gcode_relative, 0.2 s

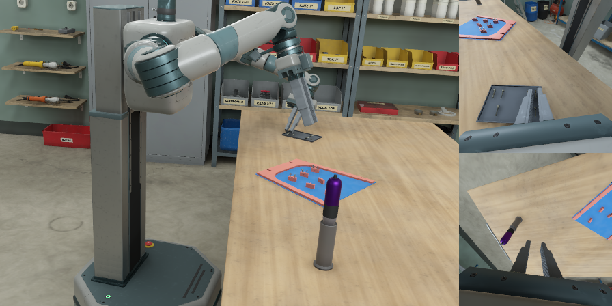R 586 -418 312, 40 -14 -90, 19 98 -6, 27. L 461 485 24, -25 -67 -70, -96 24 12, 12. Base. Camera 641 -1650 632, -19 93 -33, 97 22 6

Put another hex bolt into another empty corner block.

T2 G91 G1 X0.3 Y0.1 Z-1.7
